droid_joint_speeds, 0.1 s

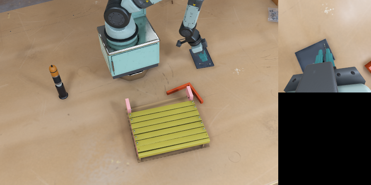R joints -62 53 13 134 20 -34 -18, 125 366 52, 18 41 -90, 92 -40 0, 12. Camera 1105 -281 1219, -60 17 -78, 33 94 -5

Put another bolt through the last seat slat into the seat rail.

[0.06, 0.37, 0.04, 0.29, -0.39, -1.25, 0.20, 0.87]
